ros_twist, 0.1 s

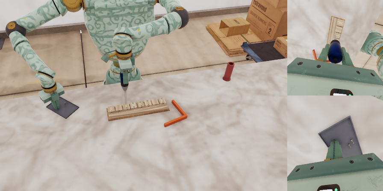R 383 -409 776, 0 0 -100, -49 87 0, 2. L 487 -53 986, 0 -2 -100, -100 -1 0, 37. Base. Camera 1365 -165 1711, -71 16 -69, 22 98 0

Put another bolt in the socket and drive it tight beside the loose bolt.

right_twist: {linear: {x: 0.000, y: 0.000, z: 0.040}, angular: {x: 0.00, y: 0.00, z: 0.00}}
right_gripper: {position: 0.002}
left_twist: {linear: {x: -0.041, y: -0.001, z: 0.040}, angular: {x: 0.00, y: 0.00, z: 0.00}}
left_gripper: {position: 0.027}
cmd_vel: {linear: {x: 0.000, y: 0.000}, angular: {z: 0.00}}
